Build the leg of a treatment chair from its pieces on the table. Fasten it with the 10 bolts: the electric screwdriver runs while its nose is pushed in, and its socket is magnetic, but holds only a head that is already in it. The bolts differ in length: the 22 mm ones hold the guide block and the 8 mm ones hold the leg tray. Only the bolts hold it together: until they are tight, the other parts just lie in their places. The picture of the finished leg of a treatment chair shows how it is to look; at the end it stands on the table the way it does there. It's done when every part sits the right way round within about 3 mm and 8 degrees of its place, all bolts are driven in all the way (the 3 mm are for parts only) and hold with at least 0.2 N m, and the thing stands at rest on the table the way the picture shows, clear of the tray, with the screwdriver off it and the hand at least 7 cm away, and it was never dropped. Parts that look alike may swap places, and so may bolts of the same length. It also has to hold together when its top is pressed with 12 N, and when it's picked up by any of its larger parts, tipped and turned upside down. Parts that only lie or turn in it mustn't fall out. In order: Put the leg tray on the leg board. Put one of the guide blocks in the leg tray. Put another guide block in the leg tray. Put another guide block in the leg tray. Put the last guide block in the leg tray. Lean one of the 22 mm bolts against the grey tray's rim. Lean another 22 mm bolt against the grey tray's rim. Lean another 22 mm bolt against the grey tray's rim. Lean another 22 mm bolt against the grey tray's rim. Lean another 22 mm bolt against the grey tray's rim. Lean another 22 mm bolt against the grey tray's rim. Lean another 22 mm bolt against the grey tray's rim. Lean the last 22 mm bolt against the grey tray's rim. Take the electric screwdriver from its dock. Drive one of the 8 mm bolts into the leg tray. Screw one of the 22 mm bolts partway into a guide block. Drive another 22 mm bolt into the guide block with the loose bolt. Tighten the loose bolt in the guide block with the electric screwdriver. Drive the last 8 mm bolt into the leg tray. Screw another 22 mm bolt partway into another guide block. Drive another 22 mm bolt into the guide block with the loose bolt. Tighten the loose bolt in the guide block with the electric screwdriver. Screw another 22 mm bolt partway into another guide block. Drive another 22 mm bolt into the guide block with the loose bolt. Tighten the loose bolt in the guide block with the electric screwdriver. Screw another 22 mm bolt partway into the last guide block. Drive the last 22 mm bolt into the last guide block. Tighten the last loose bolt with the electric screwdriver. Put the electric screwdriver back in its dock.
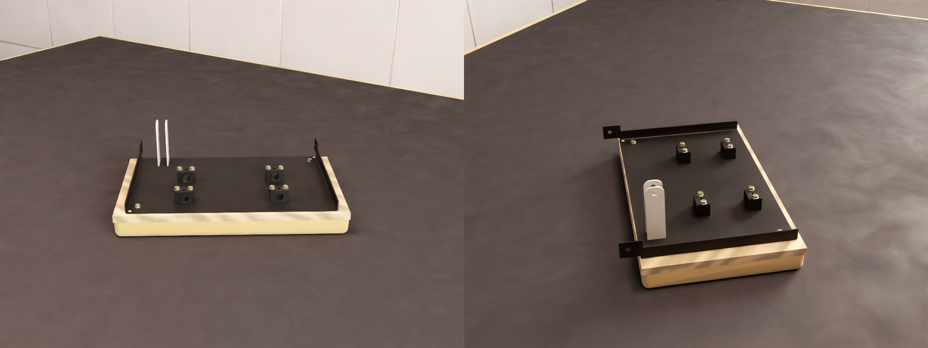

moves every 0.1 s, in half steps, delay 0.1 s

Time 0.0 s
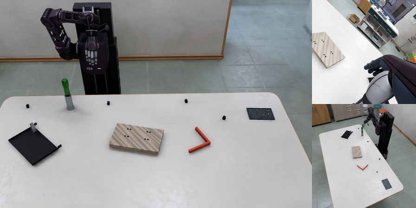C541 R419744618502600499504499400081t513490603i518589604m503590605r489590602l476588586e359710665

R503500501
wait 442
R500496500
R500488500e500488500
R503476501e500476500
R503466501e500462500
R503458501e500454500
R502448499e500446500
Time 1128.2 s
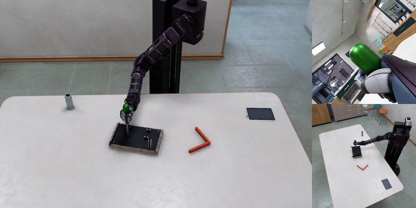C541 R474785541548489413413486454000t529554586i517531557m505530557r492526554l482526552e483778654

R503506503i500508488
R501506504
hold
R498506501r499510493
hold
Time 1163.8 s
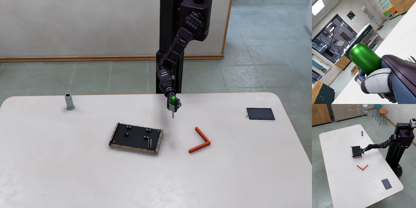C541 R539780556576508435435515425000t529554586i517531557m505530557r492526554l482526552e517791665

R607526538527472498500
R609526537526470501500
R606524536524470501500
R604524535522470502500
R604522535520468503500
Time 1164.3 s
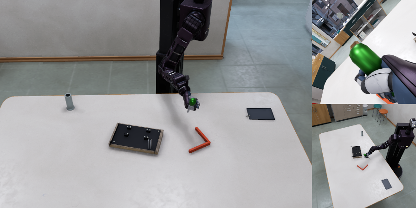C541 R564786566588518457453532418000t529554586i517531557m505530557r492526554l482526552e520792664

R606520534519466504500
R607522533519466504500
R606524534517466504500
R604526535515466505500
R602524535511466506500m500510492
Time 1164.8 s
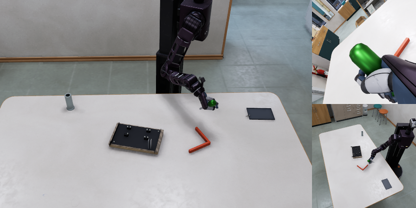C541 R589792575596524485475544414000t529554586i517531557m505530557r492526554l482526552e523793657

R602524535510466509500
R604524535510464509500r500510493
R606524534508464510500
R607522533505464509500i501508489
R608522535502464512500
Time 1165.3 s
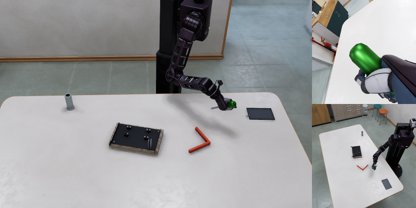C541 R613798584594530515497550413000t529554586i517531557m505530557r493527554l482526552e531793647

R608524535502466512500
R606524536501466513500
R606522536499466513500r498509492
R604520537497466514500
R604520537495468515500
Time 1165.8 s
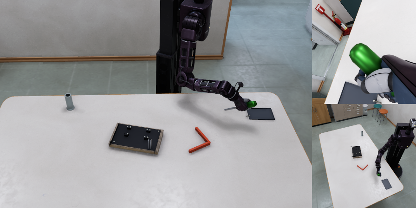C541 R638804593583538541518552416000t529554586i517531557m505530557r493527554l482526552e546791635

R603520539493468516500
R607522542491468514500
R607522542489470515500
R608522540488472518500
R604520537488472518500m499510493
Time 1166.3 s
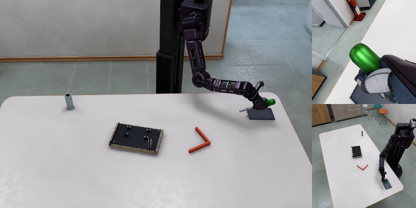C541 R662810602564549558534550420000t529554586i517531557m505530557r492527554l482526552e568786629

R600518536487474516500
R567524530490482513500
R531530518492490507500
R503526507495496504500
R497510503i500508488l500507488
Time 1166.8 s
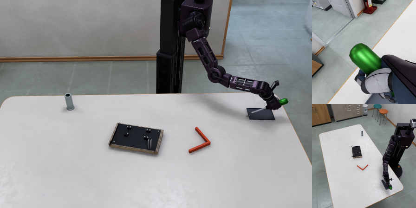C541 R678817608549559564542548423000t529554586i517531557m504530557r492527554l482526552e589777629

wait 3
Rm500510492r500509492
R498498501498500501500
hold
hold
R499496503m500510493
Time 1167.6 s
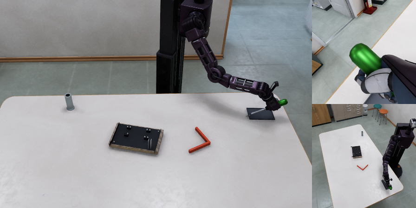C541 R677817608549560564542548423000t529554586i517531557m505530557r493526554l481526551e589777630

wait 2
Rr499509492
hold
Ri501508488
hold
Rr498509492
hold
R498504501500500500500
R496512500503498501500
R496512501504496500500l501508488
R499502503506496500500
hold
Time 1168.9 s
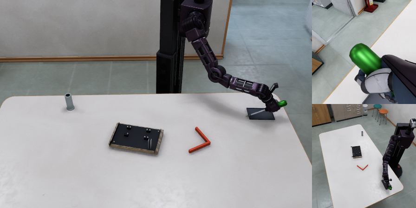C541 R677820608547558566543550425000t529554586i517531557m505530557r492526554l482526551e590777630

Rr499510493
Ri500508488
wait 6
Rr500509492
hold
hold
R494498502
R492498501l500508489
R490498502
R490500502r499509492
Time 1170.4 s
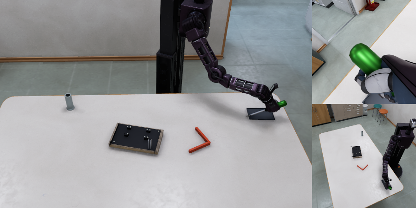C541 R676820608547557567544551426000t529554586i517531557m505530557r493527554l482526551e590777629

R493500503
R494498502
R497498503r498509492
hold
R497500503
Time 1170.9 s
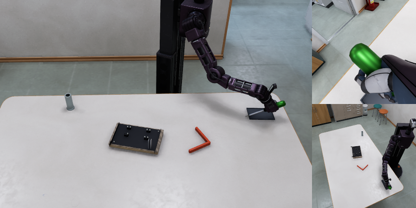C541 R675820608547557567544551426000t529554586i517531557m505530557r493526554l482526552e588778629

hold
R497502503
hold
R499502503
Ri501508488
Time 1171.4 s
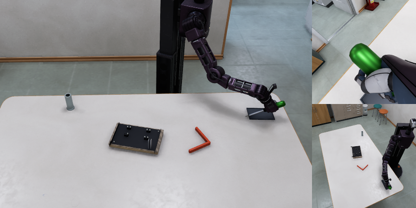C541 R675820609547558567544551426000t529554586i517531557m505530557r492526554l482526552e588778629

hold
hold
R498498501r499510493
hold
Rl499507489
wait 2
Re506506510
Ri500508488r500509492
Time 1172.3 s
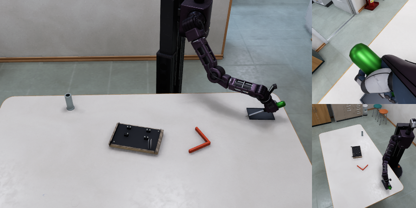C541 R675821609547558567544551426000t529554586i517531557m505530557r492527554l481526551e589777629

hold
Rl501508488
R499498503
hold
Rr499509492
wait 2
R501494502r498509492
R503488501
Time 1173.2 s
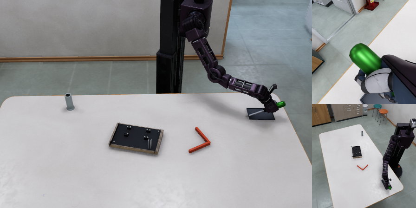C541 R675821609546558567544551426000t529554586i517531557m505530557r493526554l482526551e590778631

R505482502
R507478502
R505480502
hold
hold
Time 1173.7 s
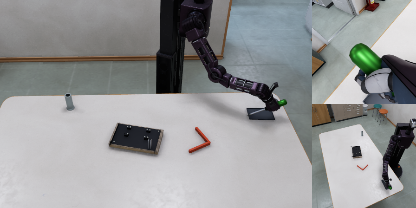C541 R676817609547557567544551426000t529554586i517531557m505530557r492526554l482526551e590777631

hold
hold
hold
hold
hold
hold
Rr500510493
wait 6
Rr498509492
Ri501508488
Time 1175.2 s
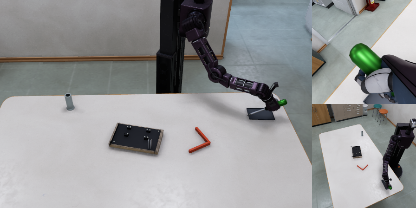C541 R676817609547557567544551426000t529554586i517531557m504530557r492526554l482526552e590777631

hold
Rl501508489
Rm499510492
hold
hold
hold
Rl500508489
hold
hold
Ri500508488m500510492
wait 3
Rm500510493r500510492
hold
hold
